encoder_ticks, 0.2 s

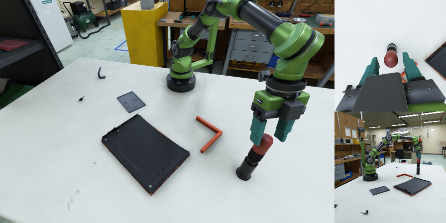R joints 0 41 -18 58 -12 81 -19, 573 -103 209, 23 -8 -97, -34 -94 -1, 58. Camera 678 -441 542, -65 33 -69, 47 88 -2
2048,2512,1842,2711,1908,2974,1837,58

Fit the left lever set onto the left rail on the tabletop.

2051,2511,1839,2676,1891,3019,1822,58
